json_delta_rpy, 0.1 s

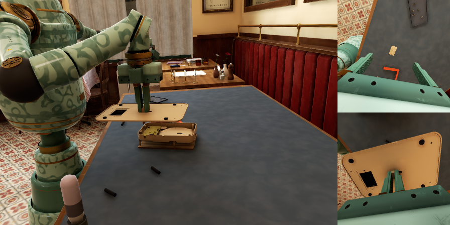R 420 -345 253, 0 0 -100, 97 -24 0, 7. L 380 417 285, 0 0 -100, 97 26 0, 110. Base. Camera 475 -1046 465, 2 95 -31, 100 -4 -6

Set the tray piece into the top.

{"right": {"position": {"x": 2.9, "y": 13.9, "z": -2.2}, "grip": 0.00}}
